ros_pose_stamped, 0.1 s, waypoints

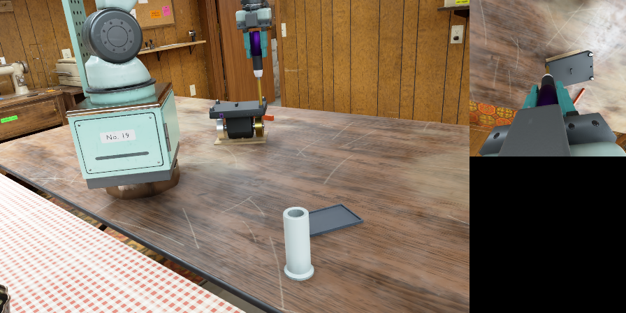R 347 225 279, 0 0 -100, -96 29 0, 35. Camera 243 -975 408, 0 94 -35, 99 -4 -10
pose: {position: {x: 0.3470, y: 0.2251, z: 0.2790}, orientation: {x: 0.597, y: -0.802, z: -0.001, w: 0.001}}
gripper: {position: 0.0350}

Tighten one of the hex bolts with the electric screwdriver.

pose: {position: {x: 0.3466, y: 0.2246, z: 0.2764}, orientation: {x: 0.592, y: -0.806, z: 0.001, w: -0.001}}
gripper: {position: 0.0000}
